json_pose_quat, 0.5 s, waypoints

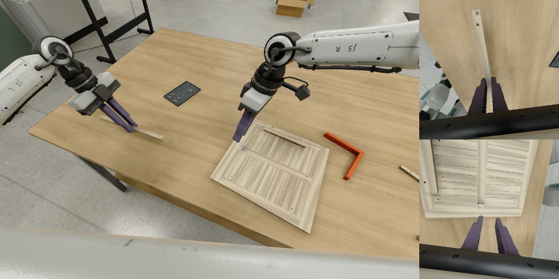R 475 -68 94, -14 21 -97, -84 50 23, 30. L 490 293 81, -7 -38 -92, 94 -32 6, 11. Base. Head 4 55. Camera 142 5 531, 57 4 -82, 7 -100 0
{"right": {"position": [0.475, -0.068, 0.094], "rotation": [0.012, 0.485, -0.865, -0.129], "gripper": 0.030}, "left": {"position": [0.490, 0.293, 0.081], "rotation": [0.137, 0.801, 0.566, -0.141], "gripper": 0.011}, "base": [0.000, 0.000, 0.000], "head": [0.070, 0.959]}

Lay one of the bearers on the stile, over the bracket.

{"right": {"position": [0.473, -0.031, 0.147], "rotation": [0.071, 0.384, -0.838, -0.381]}, "left": {"position": [0.458, 0.217, 0.130], "rotation": [0.345, 0.833, 0.409, -0.141], "gripper": 0.000}, "head": [0.067, 0.958]}
